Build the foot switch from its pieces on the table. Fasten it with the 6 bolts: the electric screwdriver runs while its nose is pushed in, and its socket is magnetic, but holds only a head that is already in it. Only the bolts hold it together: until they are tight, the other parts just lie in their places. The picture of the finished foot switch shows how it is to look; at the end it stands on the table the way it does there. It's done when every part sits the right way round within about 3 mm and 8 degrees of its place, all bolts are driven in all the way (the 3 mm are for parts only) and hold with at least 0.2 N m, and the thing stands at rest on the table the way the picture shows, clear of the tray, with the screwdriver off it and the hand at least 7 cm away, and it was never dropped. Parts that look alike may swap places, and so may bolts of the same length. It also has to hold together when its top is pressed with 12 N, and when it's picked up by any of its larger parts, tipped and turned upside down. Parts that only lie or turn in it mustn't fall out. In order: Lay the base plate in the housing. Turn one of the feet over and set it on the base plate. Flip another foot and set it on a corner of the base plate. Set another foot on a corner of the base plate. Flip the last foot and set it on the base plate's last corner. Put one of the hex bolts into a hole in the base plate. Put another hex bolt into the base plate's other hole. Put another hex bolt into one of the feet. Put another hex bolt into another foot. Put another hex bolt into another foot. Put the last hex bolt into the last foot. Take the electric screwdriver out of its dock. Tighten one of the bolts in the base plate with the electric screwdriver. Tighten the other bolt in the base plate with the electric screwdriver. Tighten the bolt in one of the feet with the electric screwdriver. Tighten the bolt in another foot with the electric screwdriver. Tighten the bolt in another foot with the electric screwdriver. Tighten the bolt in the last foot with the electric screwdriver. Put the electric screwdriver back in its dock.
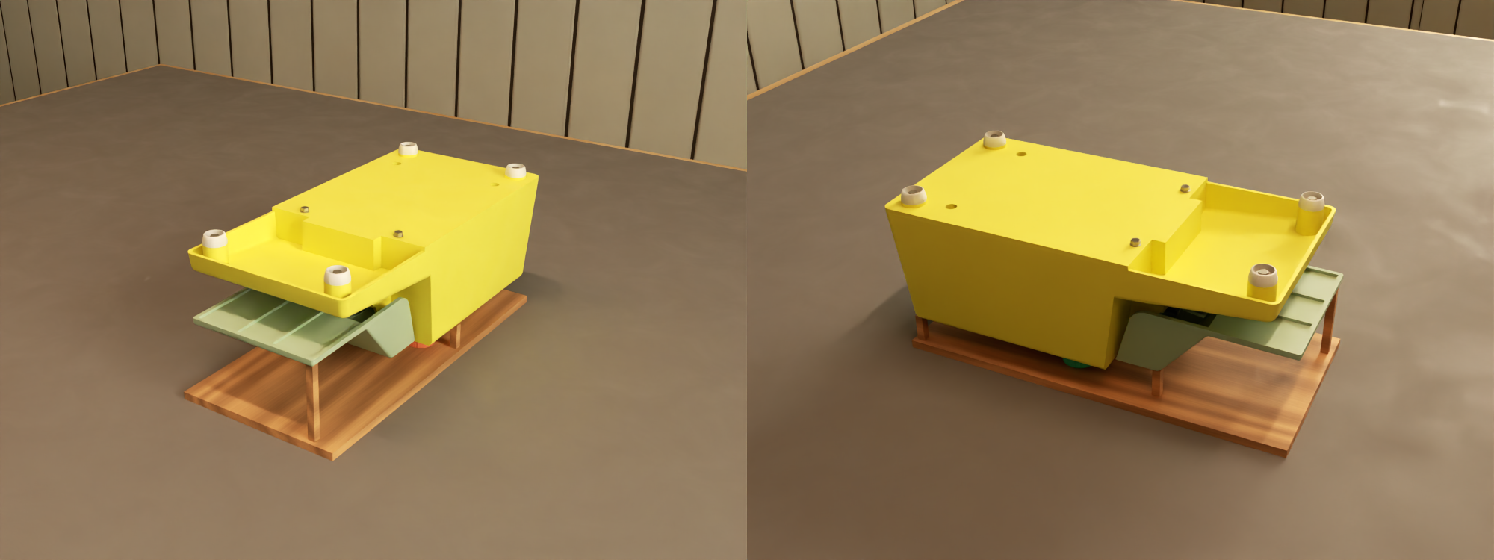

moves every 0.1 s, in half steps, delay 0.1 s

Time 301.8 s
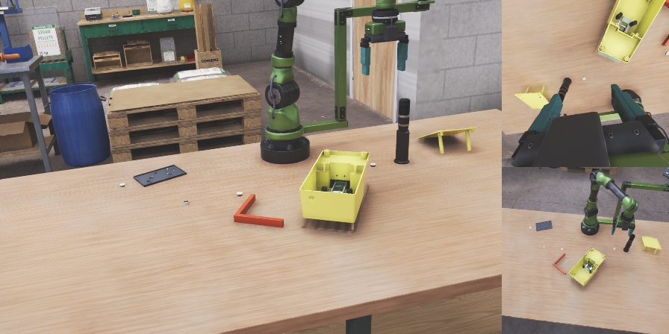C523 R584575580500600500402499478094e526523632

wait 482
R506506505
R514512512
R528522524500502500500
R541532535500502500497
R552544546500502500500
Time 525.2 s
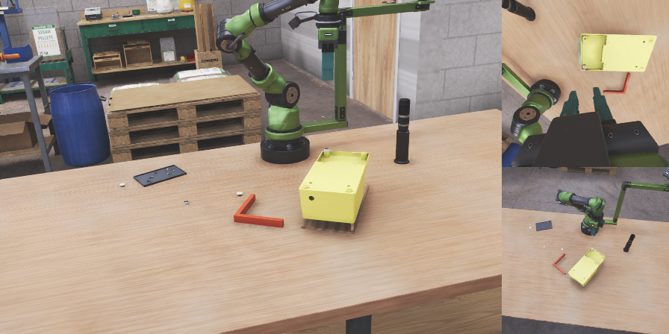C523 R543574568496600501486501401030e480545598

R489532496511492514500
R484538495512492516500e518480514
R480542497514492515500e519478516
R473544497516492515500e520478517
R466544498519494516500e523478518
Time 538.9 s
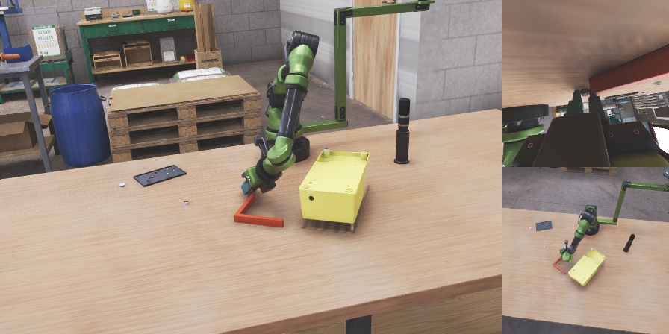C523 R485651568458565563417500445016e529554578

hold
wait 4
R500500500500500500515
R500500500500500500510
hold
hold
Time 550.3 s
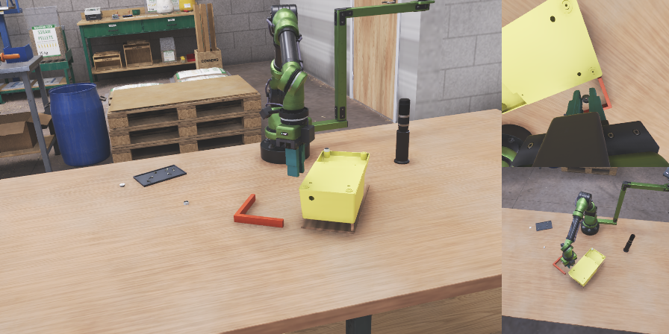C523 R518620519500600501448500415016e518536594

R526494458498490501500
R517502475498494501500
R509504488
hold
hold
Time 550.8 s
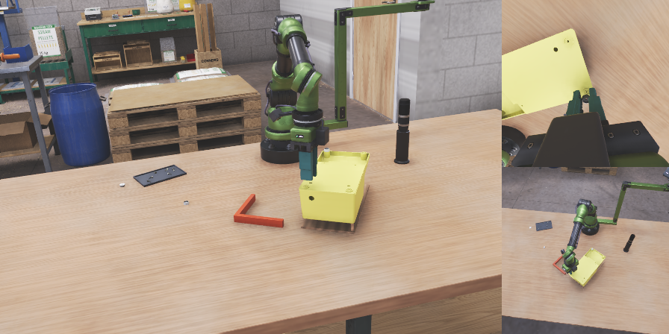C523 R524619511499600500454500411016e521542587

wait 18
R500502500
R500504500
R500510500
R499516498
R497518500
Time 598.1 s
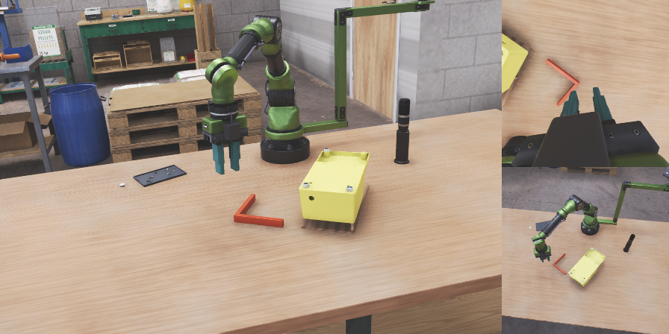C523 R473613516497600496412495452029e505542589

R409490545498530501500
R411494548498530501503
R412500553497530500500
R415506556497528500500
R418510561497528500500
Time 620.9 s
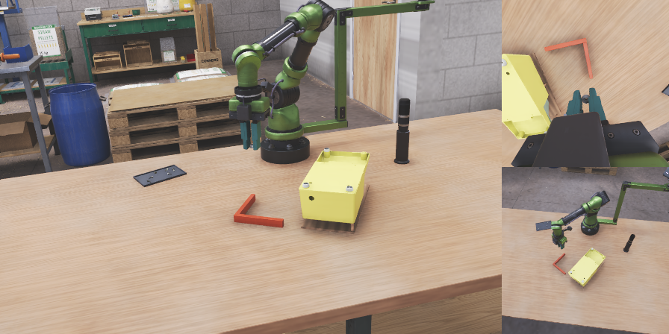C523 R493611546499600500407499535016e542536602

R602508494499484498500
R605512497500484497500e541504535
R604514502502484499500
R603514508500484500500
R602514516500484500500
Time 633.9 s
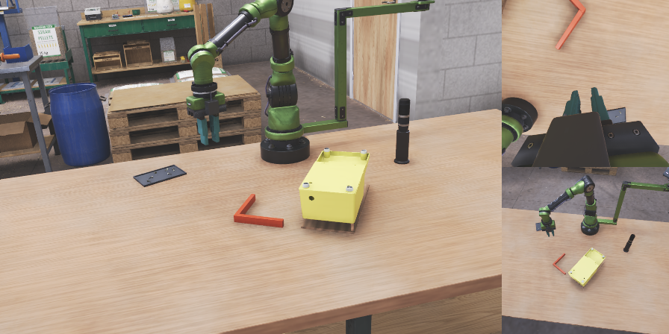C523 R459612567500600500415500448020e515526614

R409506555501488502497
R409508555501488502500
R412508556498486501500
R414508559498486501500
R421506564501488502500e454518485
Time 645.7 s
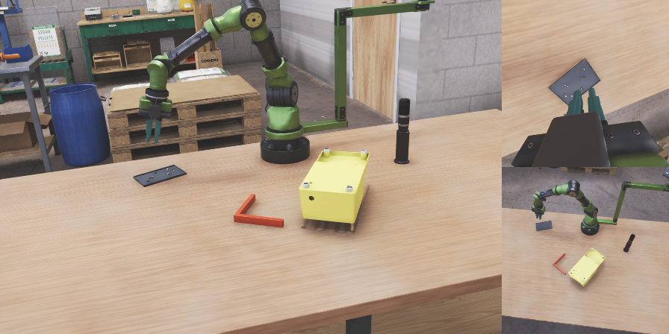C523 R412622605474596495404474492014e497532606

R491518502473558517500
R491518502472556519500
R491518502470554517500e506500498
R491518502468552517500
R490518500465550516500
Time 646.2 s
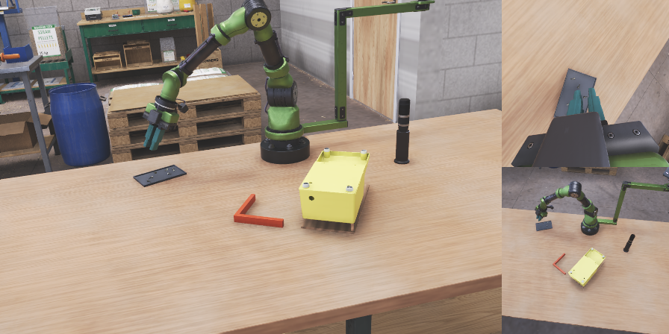C523 R409627605454588491421464549014e500532604

R491516502468544514500
R494512502474534509500
R496510501478526507500e492500509
R497508500480524507500
R496510501477526509500
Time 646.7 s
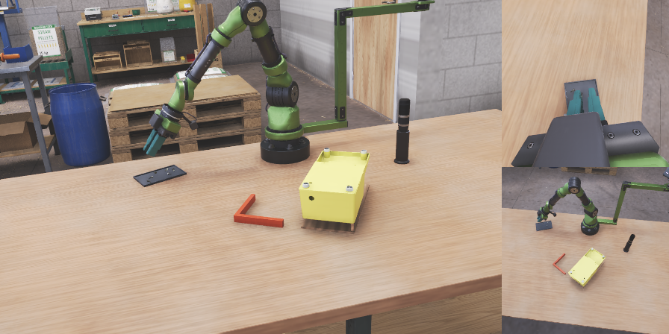C523 R408631606441580488449474582014e496530611

R493516500468532511500
R491518502467534512500
R494520502472528509500
R496522501479518506500
R497520502488510504500
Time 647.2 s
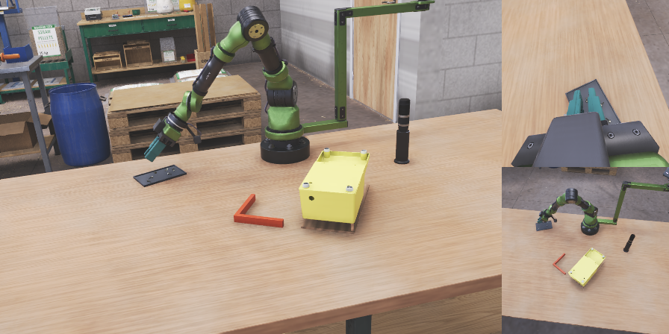C523 R407636606431571487475494597014e496539595

R498514501
hold
hold
hold
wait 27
R500506500
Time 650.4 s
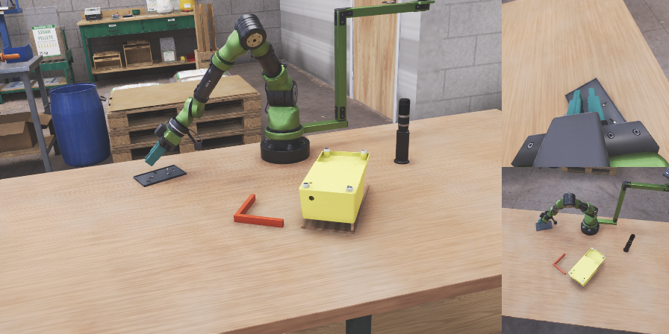C523 R406639607429569486480499598014e495543591

R499512498500498500503
R499520498500496500500
R499528498500496500500
R499534498500496500500
R497536500500496500497
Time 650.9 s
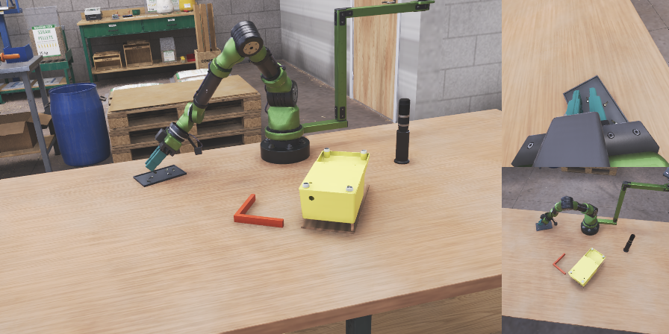C523 R406644606429569484477499597017e492547588

R498530501500496500500
R500524500
R500514500500498500500
R499508498
hold
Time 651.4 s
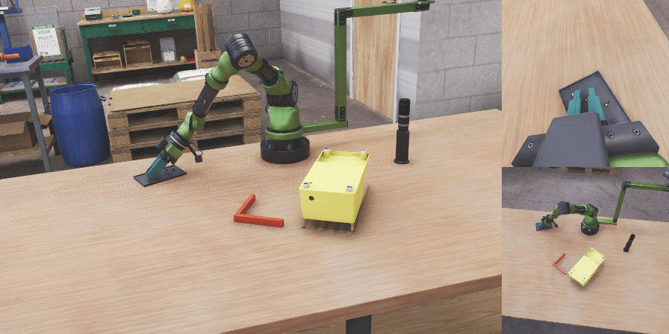C523 R405650606430569482475499597014e488554583

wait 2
R503502500502500499503
R503502500502500499503
R500502500500500500503
R500502500500500500503
R500502500502500499503
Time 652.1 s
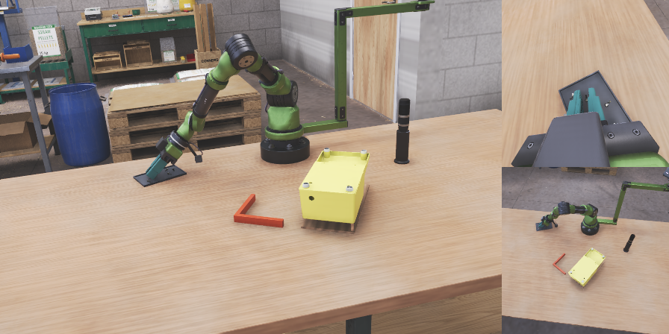C523 R405650606429569482475499597014e488555583

R502502499502500499497
hold
hold
hold
hold
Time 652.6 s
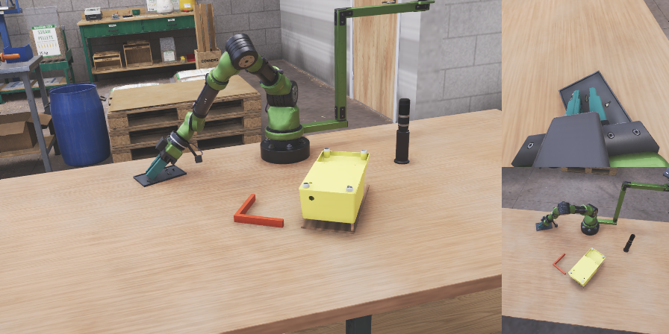C523 R405650606430569483475499597017e488555583

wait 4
R501502502500500500503
R501502502500500500503
R500502500500500500503
R500502500500500500503
R503500500502500499503
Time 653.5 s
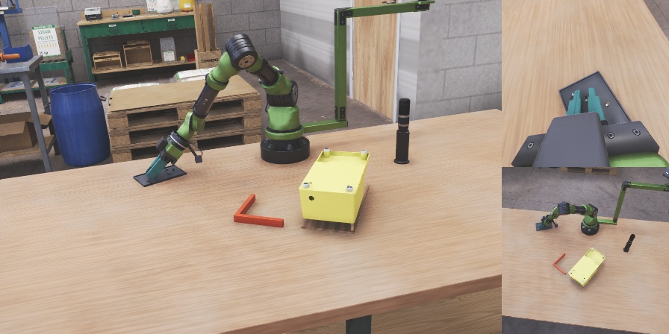C523 R405650606429568482475499597017e488555583

R503500500502500499495
hold
R500502500500500500483
hold
hold
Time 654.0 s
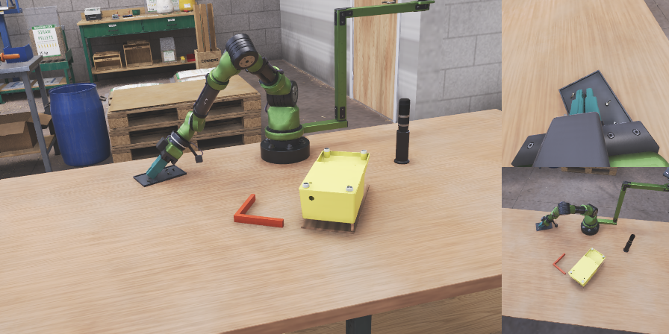C523 R406650606430569482475499597006e488555583

hold
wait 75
R500498500
R502492499499502498500
R508480491496504498500
R518468481494506495500
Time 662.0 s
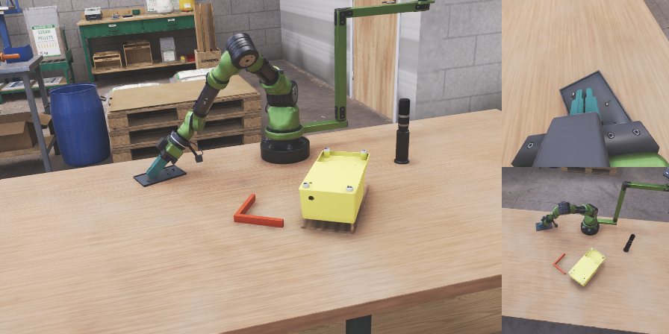C523 R406650606430569483475499597006e489554583

R530458470488508491500e542434546
R542452459483512488500
R551446447481514484500
R556444441481516484500
R557444440480518483500
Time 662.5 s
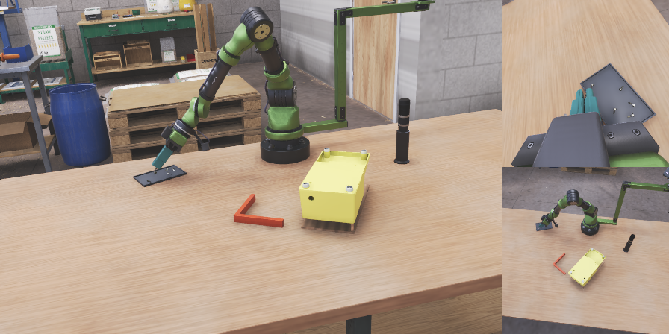C523 R415638596434573481485513598006e501537597

R557444440480518483500
R557442440480518483500
R557444440481520482500
R560446440481520482500
R565450444480520480500
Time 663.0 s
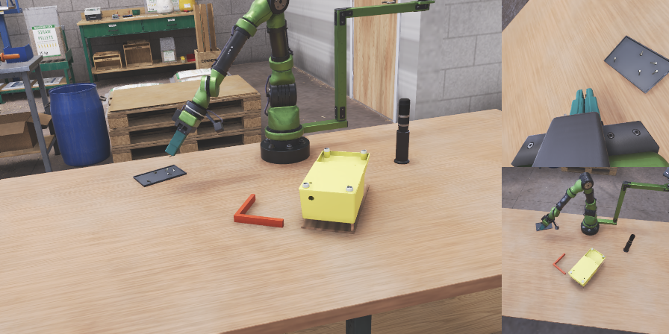C523 R431622580443579478506531595006e513524621

R569460446480522480500
R576468448479524478500
R582476449481526477500
R587482453479526476500
R589488456479526476500
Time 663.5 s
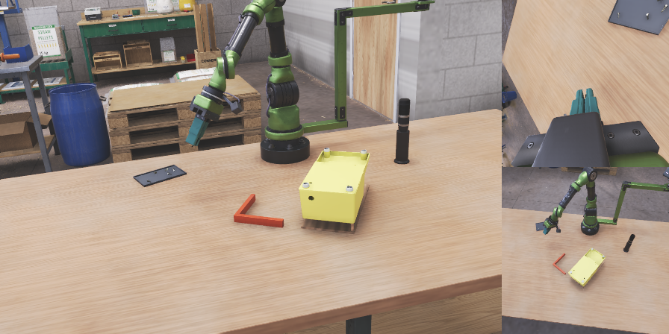C523 R451612565453584474533544583006e512522636

R592496459481528474500
R595504464483528473500
R599508469483528473500
R601512475483528473500
R601516478484530472500
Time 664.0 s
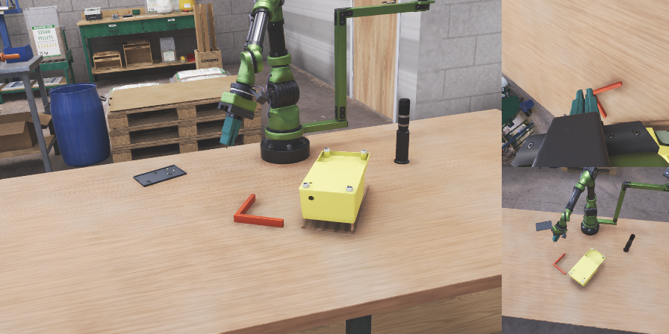C523 R476611555465588469563547563006e512522638

R601516482486530471500
R600516488486530471500
R602514494486532471500
R606512501487532470500
R605510507489532468500
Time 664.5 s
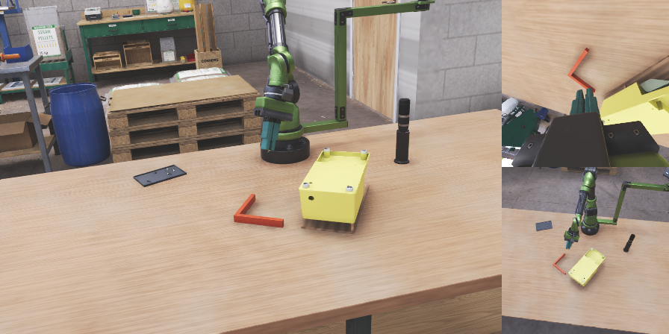C523 R504615551479591464587534534006e514522637

R602510506491532467500
R598512507492532469500
R590516508494528472500
R571518505495524476500
R552518503497518482500
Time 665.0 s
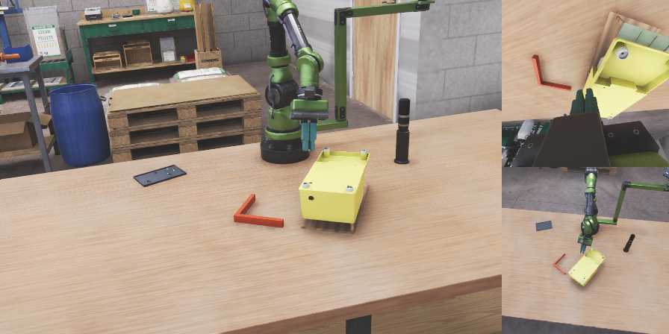C523 R530618553493591460599510504006e515522636

R530516503497510490500
R514512502
hold
R500502500
hold
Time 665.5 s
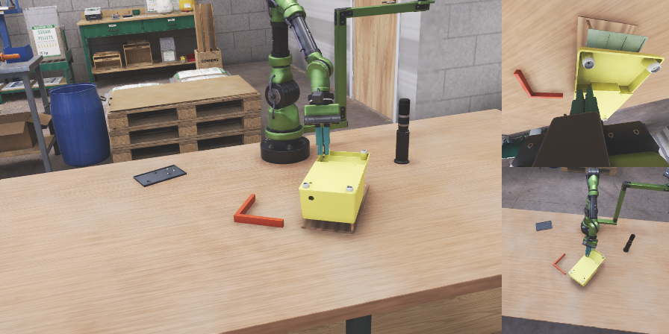C523 R538622553497591459600501496006e518522634

hold
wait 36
R500500497
R499500496
R500500493
R500502490499500498500
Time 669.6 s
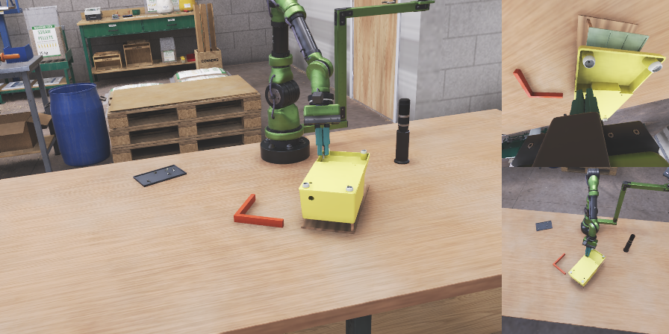C523 R538622552497591459600502496006e519522634

R498500491497500500500
hold
hold
hold
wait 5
R502502499
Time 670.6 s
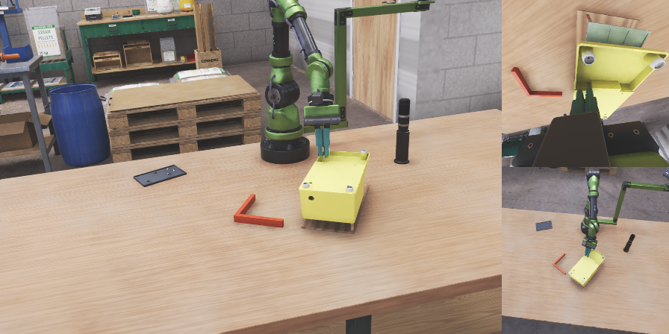C523 R538622551497591458600501496006e519522633

R500504497
R501504494501502502500
R501506494503502500500
R502508496502500499500e499502488
R499506496
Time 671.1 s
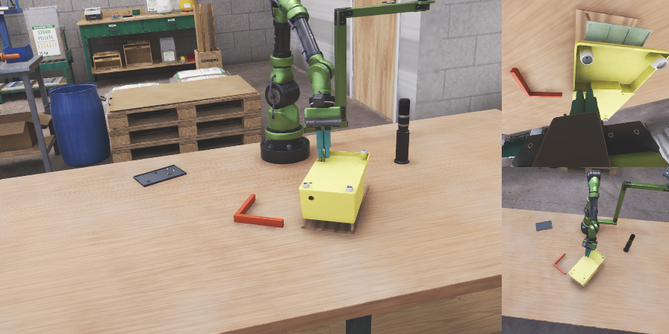C523 R538623550496591459600502495006e521522631

R498506497
R502506499
hold
R500504500
hold
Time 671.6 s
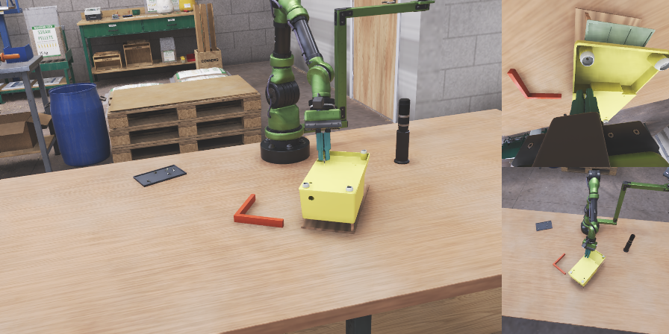C523 R538625550497591459600501495006e521522630

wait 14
R500500500500500500514
R500500500500500500505
hold
hold
hold
hold
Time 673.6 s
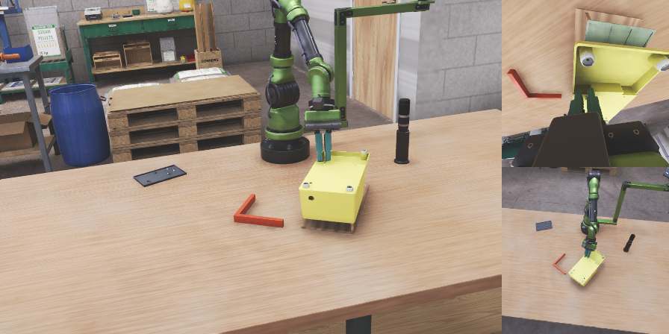C523 R538625550497591459600501495011e521523630

hold
hold
hold
hold
hold
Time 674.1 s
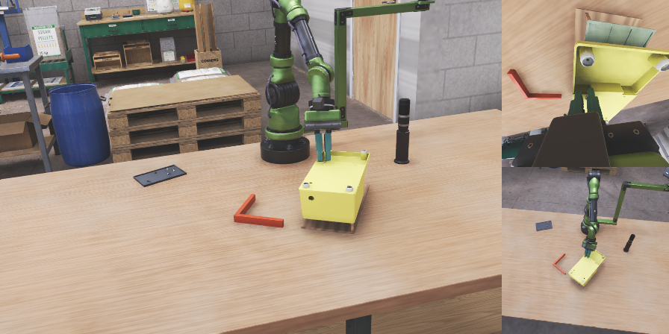C523 R538625550497591459600501495011e521523630

hold
hold
hold
hold
hold
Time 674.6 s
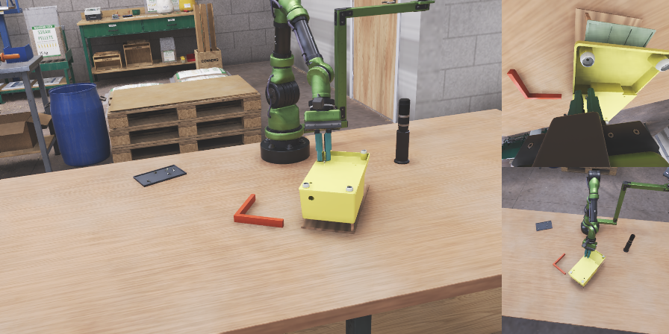C523 R538625550497591459600501495011e521523630

hold
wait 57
Re490500497
hold
hold
hold
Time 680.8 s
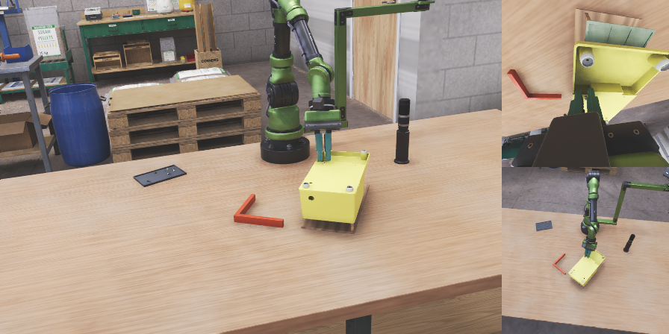C523 R538625550497591459600501495011e520523629

hold
Re492500496
R500498500
R497492500
R502488499
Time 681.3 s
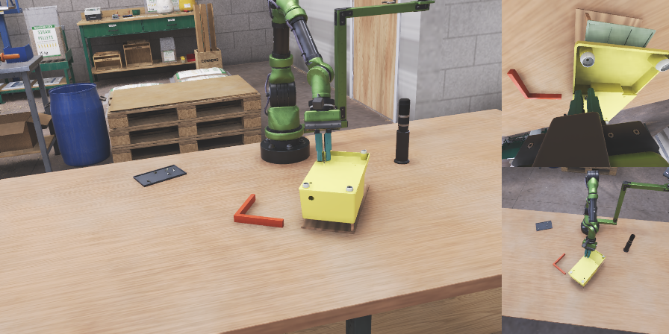C523 R538625550497591459600501495011e519523629

R500488497
R495488496498498501500
R495488496497498502500
R495490496497498502500
R495490496497496502500
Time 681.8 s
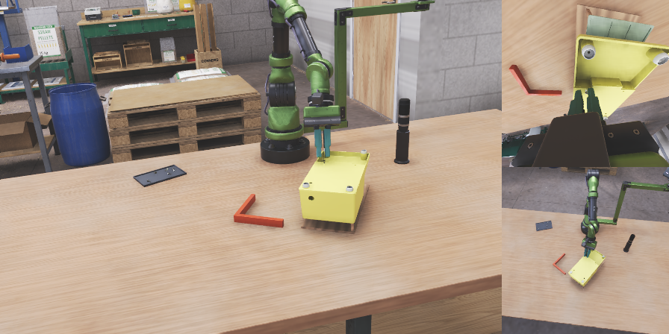C523 R538622549497591458600502496011e519522631

R495488496
R489478488495494504500
R474456475487486510500e489498523
R460440463480480517500
R445422449472470523500
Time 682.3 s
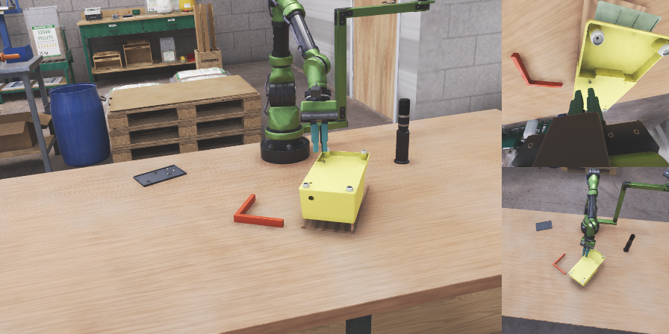C523 R535617547496588453600505501011e519522635

R435418443469468528500
R437424445470472530500
R439428448471474531500
R437428455472474533500
R433426463473476535500
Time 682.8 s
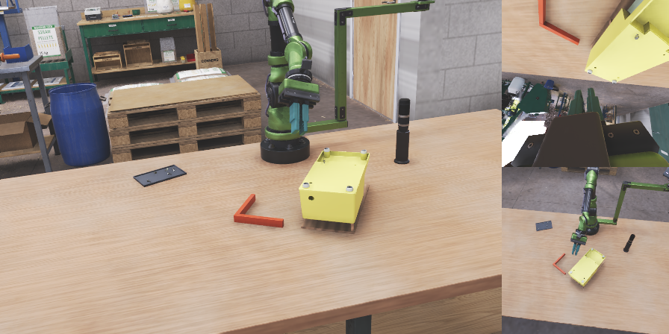C523 R519597532492571430592533523011e515522642

R430424472475476536500
R427426479477478539500
R426426485478478541500
R423426490479480543500
R424428494481480544500
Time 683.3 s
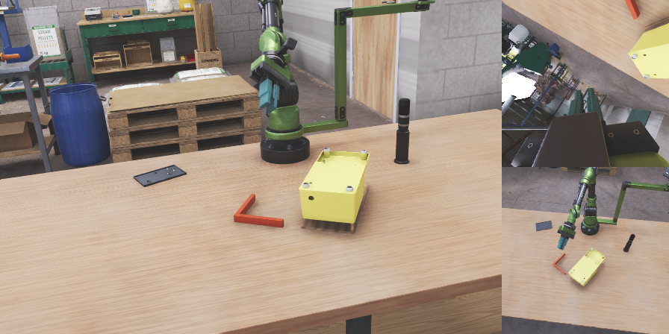C523 R500577525488550414568567530011e511522648

R421434501482482546500
R417440509484484549500
R412448518487484552500
R413454524488484554500
R417458526491488552500
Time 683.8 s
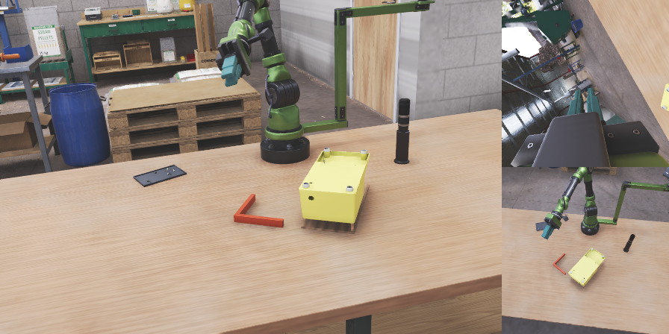C523 R479560526487530406525593526011e499526655

R426464525493490545500
R440472520493492535503
R459482515495496524500e454532522
R477488509496500515500
R490494503
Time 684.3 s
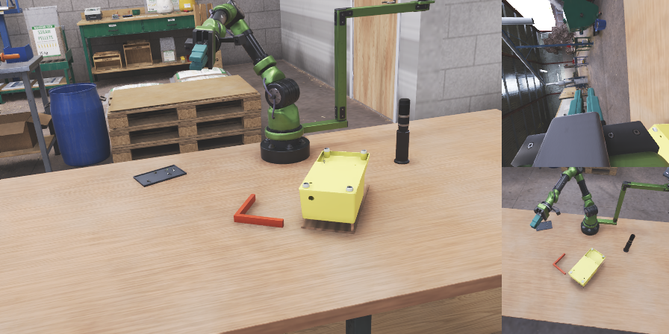C523 R461551532487518403487597520011e479537665

R497498500501500502500
R500500500
hold
hold
hold
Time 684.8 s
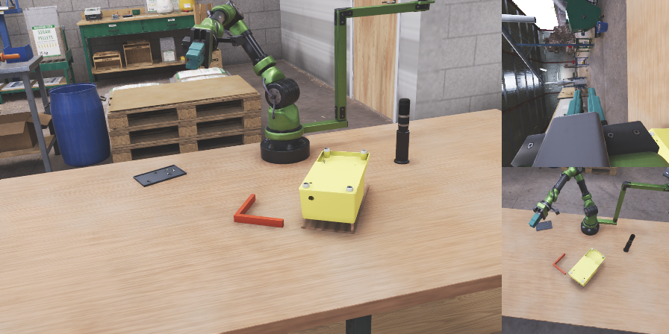C523 R460550532486518403484597520014e478538665

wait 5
R498500501498500501500
R490498503499500506500
R476498505498500511500
R465498506496498518500
R452502513496498525500
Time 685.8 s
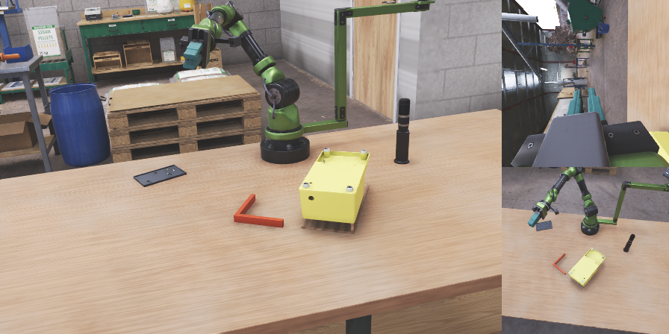C523 R457550533485516402480596519014e478538666

R445504516497498532500e493508508
R437508522499498538500
R431514528501498544500
R428524534503496548500
R428536541505494551500e488516514
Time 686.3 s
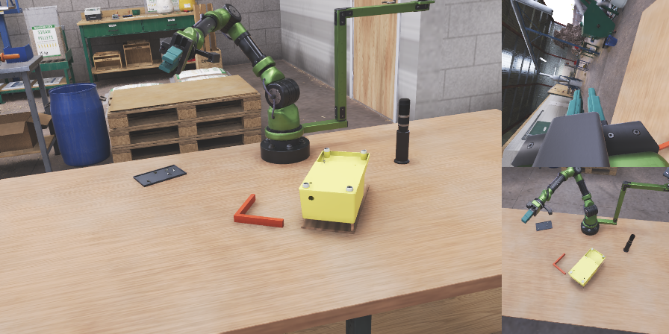C523 R442552538484509402450585516014e475541668

R431550548509492553500
R433564555515490554500
R441580561519488553500e491516514
R447594569522484553500
R456606578527480550500e492516516
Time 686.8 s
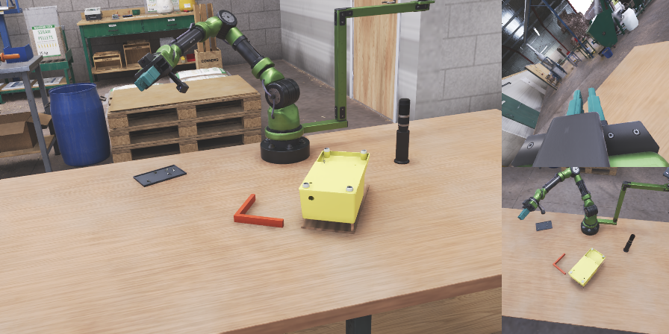C523 R424567551488512402414549517014e472546672

R466616585531478545500e495514514
R476624592531476539500e495514514
R485628601532472533500
R496626605533470528500e495516514
R504620606534472522500
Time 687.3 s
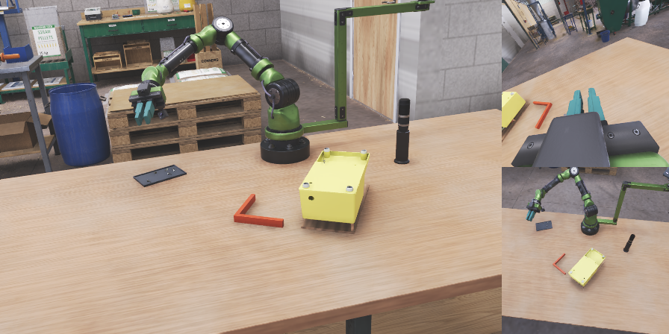C523 R415598576501536407400508502014e469551678

R513612605532472516500
R518600601528472511500e496514511
R520588594525474507500
R523574585522478503500e496508505
R522558573518482501500
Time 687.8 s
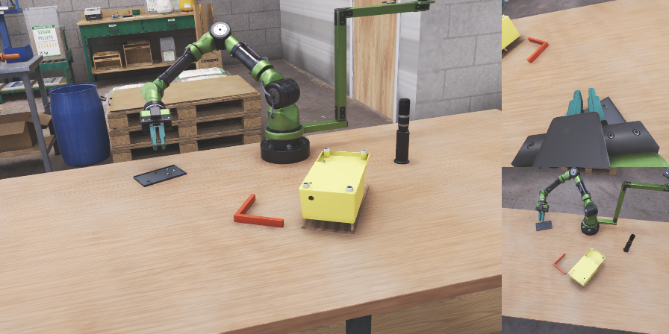C523 R419627604517560422403496476014e469556682

R519542558514484499500
R513530540510490500500
R507518522506494501500
R504508509
hold
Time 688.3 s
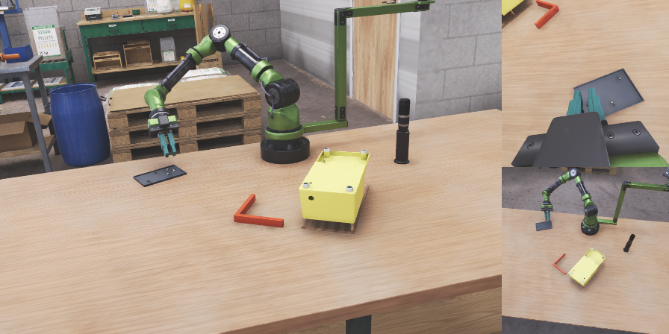C523 R423638618525568431406499465014e469558683

hold
hold
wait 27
R500504500
R500512500502498499500
R501524502502496499500
